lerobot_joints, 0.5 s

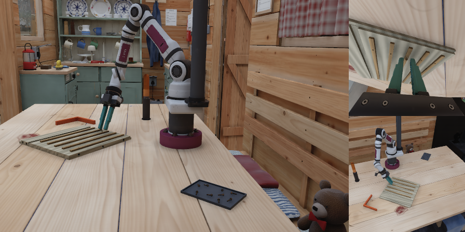R joints 39 38 124 43 43 -160, 315 -102 804, 25 43 -87, -87 50 -1, 16. Camera 188 1221 1149, -13 -97 -22, -99 12 2
{"j1.pos": 39.2, "j2.pos": 37.5, "j3.pos": 123.6, "j4.pos": 43.5, "j5.pos": 43.1, "j6.pos": -160.2, "grip.pos": 20}

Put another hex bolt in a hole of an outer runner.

{"j1.pos": 29.7, "j2.pos": 30.9, "j3.pos": 129.9, "j4.pos": 41.9, "j5.pos": 45.7, "j6.pos": -142.0, "grip.pos": 20}
